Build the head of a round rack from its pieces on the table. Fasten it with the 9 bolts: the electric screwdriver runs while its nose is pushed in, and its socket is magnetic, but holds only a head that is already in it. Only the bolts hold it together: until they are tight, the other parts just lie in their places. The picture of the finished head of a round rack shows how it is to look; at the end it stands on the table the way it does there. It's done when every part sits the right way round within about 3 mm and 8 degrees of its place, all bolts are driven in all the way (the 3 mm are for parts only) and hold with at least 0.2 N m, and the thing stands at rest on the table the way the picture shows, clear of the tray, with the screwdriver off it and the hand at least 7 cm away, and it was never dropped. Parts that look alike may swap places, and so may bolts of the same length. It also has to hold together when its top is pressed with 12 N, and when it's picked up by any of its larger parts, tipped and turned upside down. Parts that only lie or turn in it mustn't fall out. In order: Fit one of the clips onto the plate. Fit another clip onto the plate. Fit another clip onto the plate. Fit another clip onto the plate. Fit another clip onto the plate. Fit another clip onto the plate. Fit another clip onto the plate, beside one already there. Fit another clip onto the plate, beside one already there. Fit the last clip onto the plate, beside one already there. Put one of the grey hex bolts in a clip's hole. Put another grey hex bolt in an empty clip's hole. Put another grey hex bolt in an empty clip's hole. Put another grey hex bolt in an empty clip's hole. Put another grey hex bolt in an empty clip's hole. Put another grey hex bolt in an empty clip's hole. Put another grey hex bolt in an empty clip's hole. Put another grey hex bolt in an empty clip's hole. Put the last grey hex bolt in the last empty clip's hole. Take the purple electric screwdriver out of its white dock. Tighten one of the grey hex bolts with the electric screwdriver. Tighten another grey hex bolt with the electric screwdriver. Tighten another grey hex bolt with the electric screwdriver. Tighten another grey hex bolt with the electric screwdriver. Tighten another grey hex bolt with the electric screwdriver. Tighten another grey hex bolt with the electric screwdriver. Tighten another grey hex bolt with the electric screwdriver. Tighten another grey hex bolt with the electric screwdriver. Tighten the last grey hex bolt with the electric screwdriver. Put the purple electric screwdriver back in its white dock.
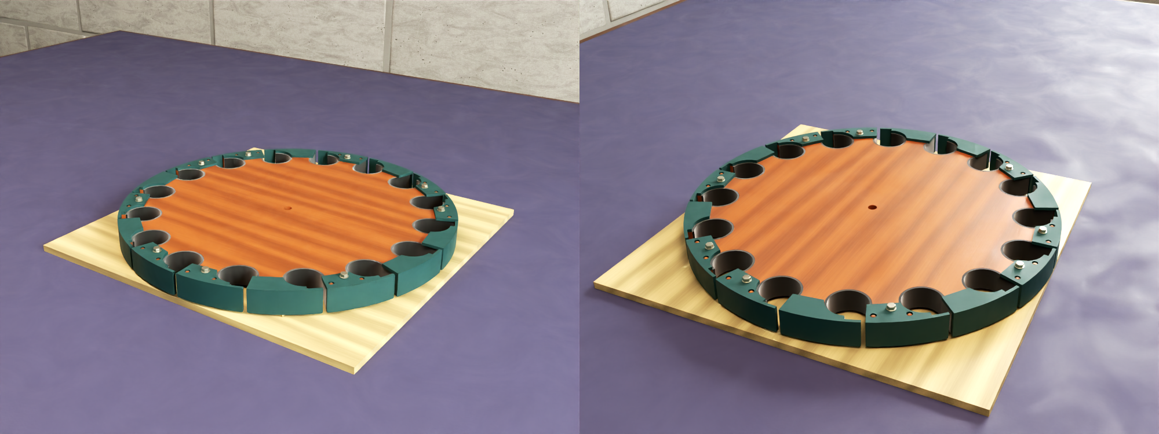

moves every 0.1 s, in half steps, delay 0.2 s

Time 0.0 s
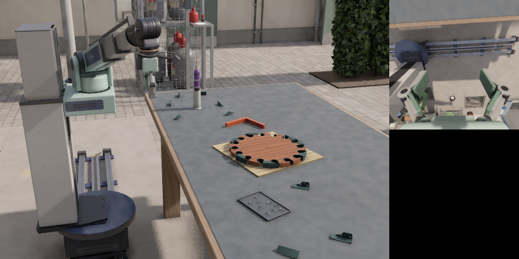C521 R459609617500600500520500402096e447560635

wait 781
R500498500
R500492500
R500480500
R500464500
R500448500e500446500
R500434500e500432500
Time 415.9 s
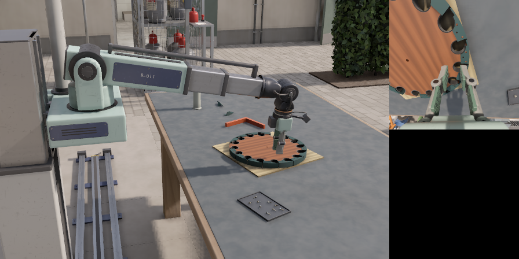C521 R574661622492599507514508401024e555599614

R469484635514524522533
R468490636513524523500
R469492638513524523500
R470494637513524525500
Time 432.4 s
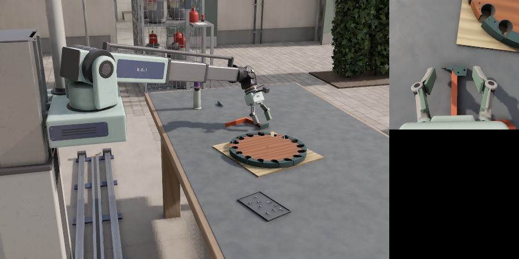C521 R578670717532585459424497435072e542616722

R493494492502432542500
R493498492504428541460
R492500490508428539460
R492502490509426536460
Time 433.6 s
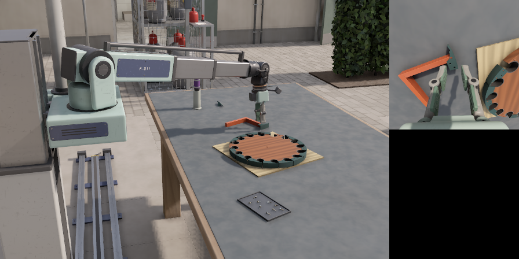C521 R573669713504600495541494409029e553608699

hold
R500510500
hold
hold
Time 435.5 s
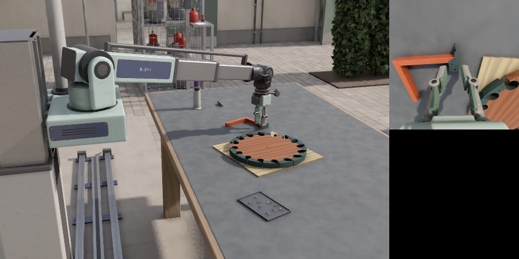C521 R573672712500600500556500417029e554610697

R500506500
hold
R500502500500500500489
hold
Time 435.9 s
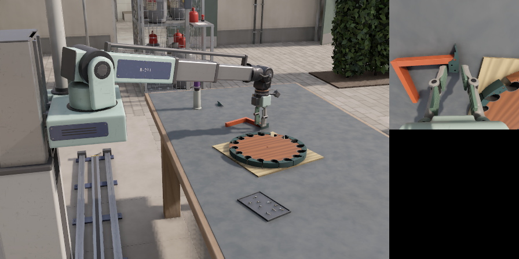C521 R573673712500600500556500417029e554611697

hold
R500500500500500500497
hold
hold
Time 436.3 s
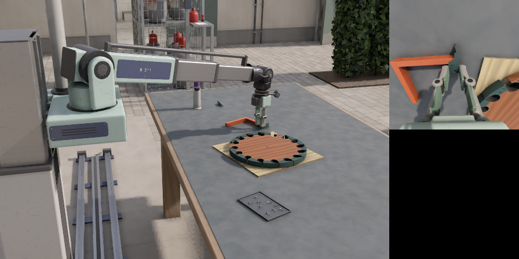C521 R573673712500600500556500417020e554612697

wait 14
R501492497
R503474494500502500500
R500456484500510500500
R491446471500528500500
R479446457500548500500
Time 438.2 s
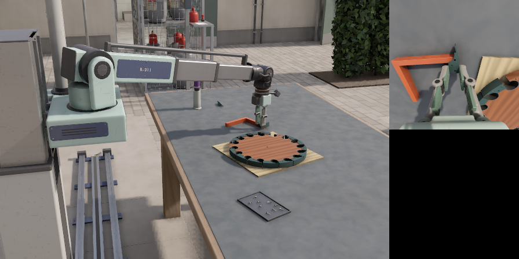C521 R573670711500600500555500416020e554609696

R469452444500564500500
R462460439500572500500
R458468436500576500500
R455472438500578500500
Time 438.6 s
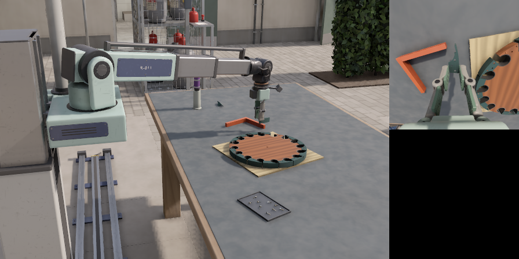C521 R569662703500600500526500404020e550601688

R453476435500578500500
R452482433500580500500
R447486433500580500500
R445490432500580500500
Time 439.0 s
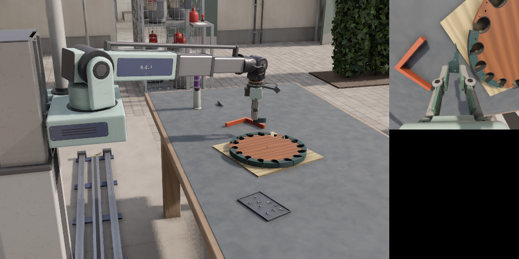C521 R562657693500600500482500402020e542597678

R444492431500578500500
R444494431500578500500
R444498431500578500500
R446500431500578500500
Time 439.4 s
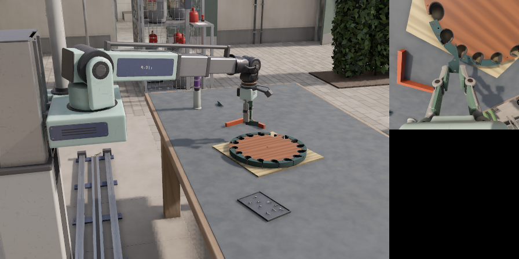C521 R553656681501600500441501420020e532596667

R448502430500578500500
R451504431500580500500
R449510432500580500500
R450516434500580500500
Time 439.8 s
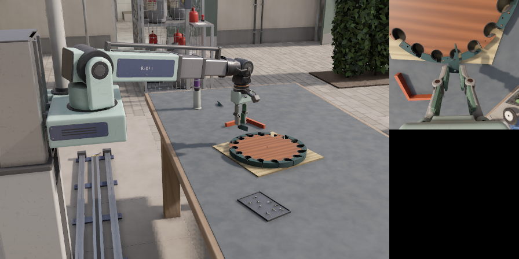C521 R545656670501600500412501453020e523596656

R452522437500578500500
R459530442500572500500
R472544454500560500500
R483554466500544500500
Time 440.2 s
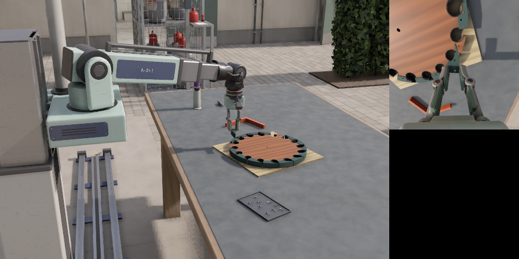C521 R537659659501600500400501496020e515598647

R497556481
R502544492
R504526498
hold
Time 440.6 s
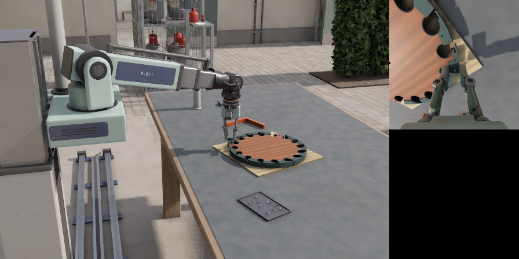C521 R535668654501600500401501516020e513605643

R500504500
hold
hold
R500500500500502500500
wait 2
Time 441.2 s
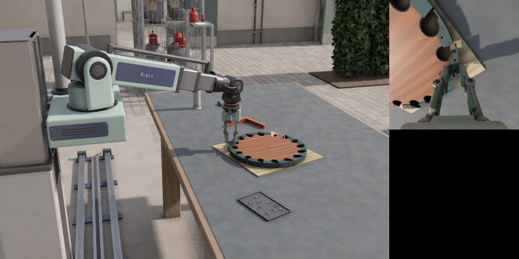C521 R536669654501600500401501516020e513606643

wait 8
R501500502
R505504504
R507506505
R506508503
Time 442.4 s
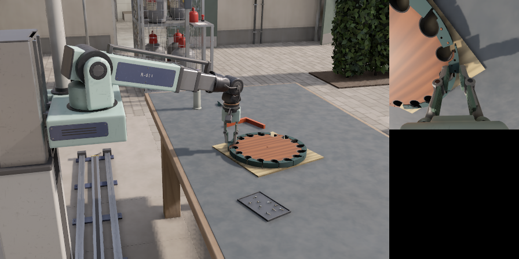C521 R536669654501600500401501516020e513606643

R504508500
R502508499
hold
hold
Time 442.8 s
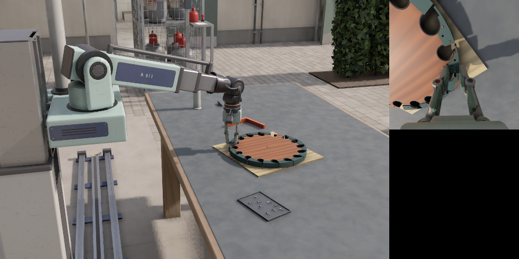C521 R537671655501600500401501516020e514608643

R500502500500500500514
R500502500500500500504
hold
hold
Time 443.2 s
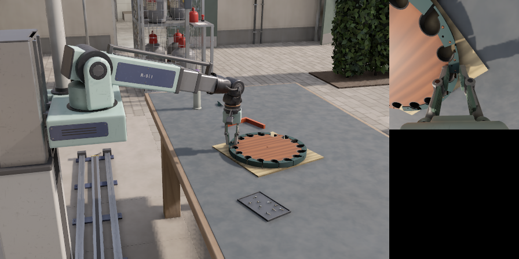C521 R537671655501600500401501517022e514608643

hold
hold
hold
hold
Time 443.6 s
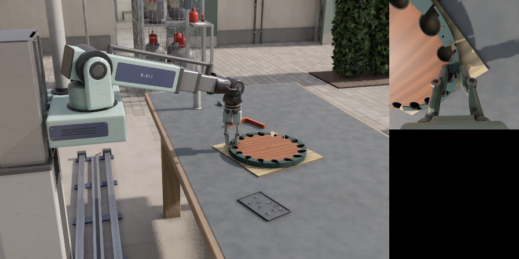C521 R537671655501600500401501517024e514608644

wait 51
R501494502
R501474502500498500500
R502456512500488500500
R500448537500470500500
R498454558500448500540
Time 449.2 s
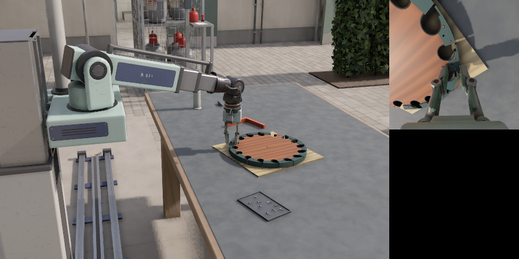C521 R537668655501600500401501515024e514605644

R498466572500432500540
R499476573500422500540
R499480573500420500524
R497482574500418500500
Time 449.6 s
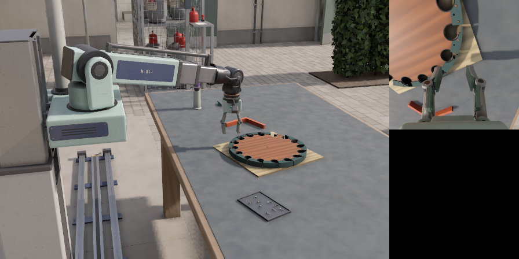C521 R537662666501600500402501481065e515600653

R496486575500418500500
R495488578500416500500
R496490580500418500500
R497490582500418500500
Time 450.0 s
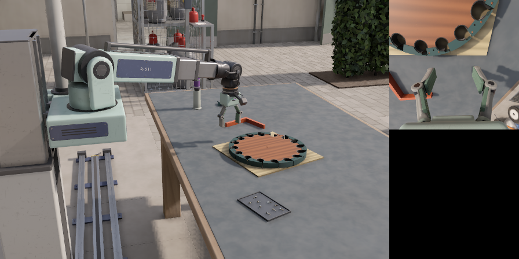C521 R536659678501600500421501439072e515598663

R500490582500418500500
R500492582500416500500
R498494583500416500500
R497496582500418500500
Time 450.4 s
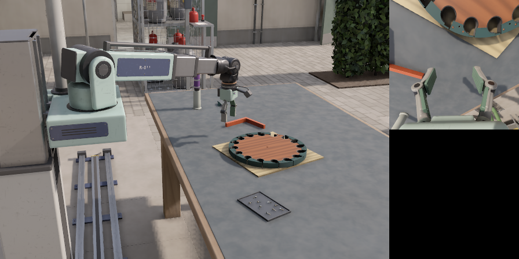C521 R535657692501600500458501409072e516597676

R497496582500418500500
R497494582500418500500
R497492582500416500500
R500492582500418500500
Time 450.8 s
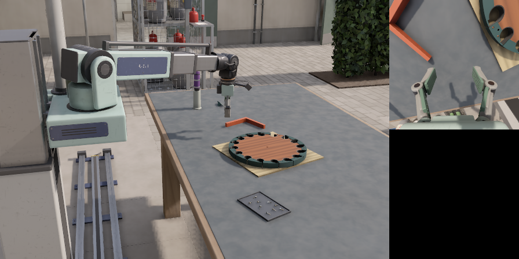C521 R535657706501600501504500400072e516596688

R502494583499418498500
R503498585499418498500
R501498584500416500500
R499500585500416500500
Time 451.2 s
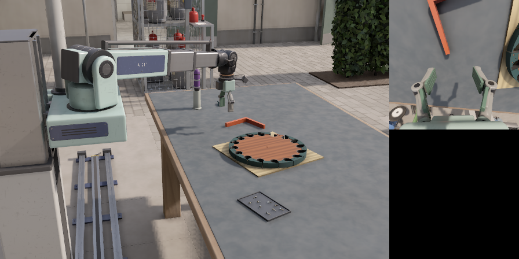C521 R534655719501600500549500413072e517596701

R497502586500418500500
R498504588502418499500
R499504590502418499500
R501502589501416497500
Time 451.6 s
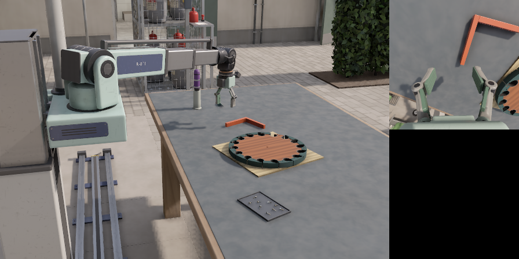C521 R534656733501600501584500445072e518596714

R500500587499416498500
R499500585499418498500
R498500583499418498500
R495502583499418498500
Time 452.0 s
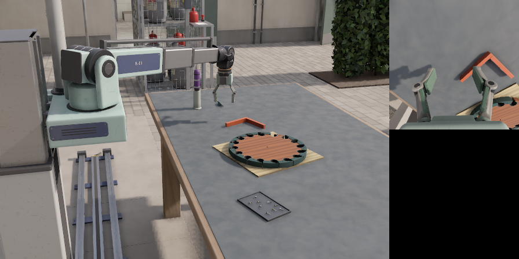C521 R534656747501600501600499490072e519596727

R495502583499418498500
R495502583500418500500
R498506583502416499500
R500508582502416499500
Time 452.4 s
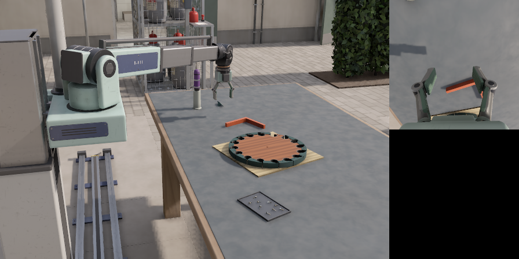C521 R533656760502600501593498536072e519597741

R500508582501416497500
R498508583499418498500
R498510583499418498500
R499512581499418498500
